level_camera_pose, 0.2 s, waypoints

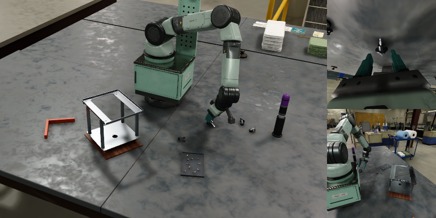R 275 962 1503, -15 84 53, -77 23 -59, 52. Camera 1026, 2 53 85, 100 -4 0
R569741626485584553423523441052

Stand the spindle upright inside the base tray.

R568743627484583554417519447052
